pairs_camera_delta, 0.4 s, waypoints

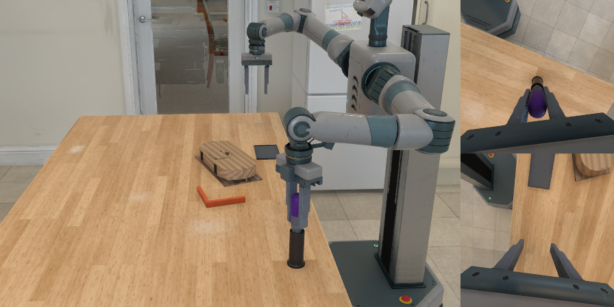R 114 -273 2402, 1 93 36, -100 2 -3, 70. L 173 170 1410, 3 93 37, 53 30 -79, 34. Base. Camera 1562, -1 -93 -36

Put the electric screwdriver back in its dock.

R: position x=+0 y=+0 z=+0 | L: position x=+3 y=+3 z=-2 rotation rx=-0.2 ry=-0.1 rz=+0.2 grip=-10 | base forward=+0 left=+0 turn_left=+0.0
